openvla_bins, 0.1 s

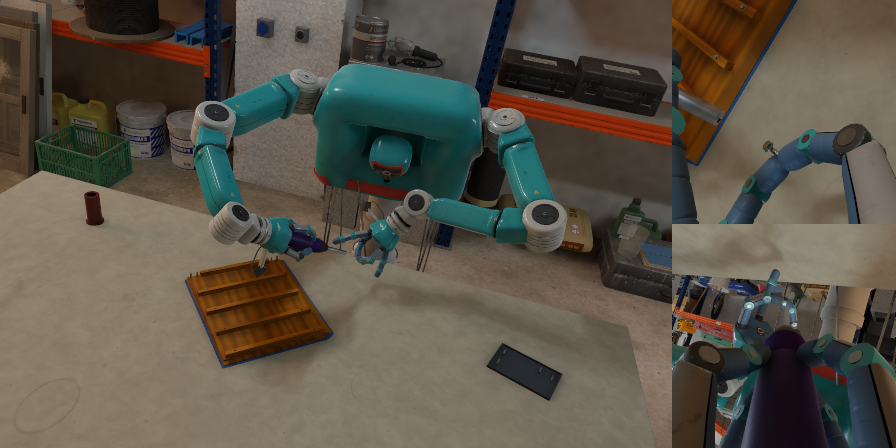R -71 43 1298, 68 21 70, -28 -81 51, 29, tips 0 -21 123, 21 0 122, 0 22 122, -21 0 122. L 53 89 1429, -72 64 25, -20 -55 81, 0, tips 0 5 111, 83 0 118, 0 -5 111, -83 0 118. Base. Camera 915, 12 -84 -53

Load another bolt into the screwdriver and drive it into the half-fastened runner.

129 127 129 129 129 131 29 128 128 128 128 128 128 128 128 128 128 128 128 128 128 128 128 128 128 0 128 128 128 128 128 128 128 128 128 128 128 128 128 128 128
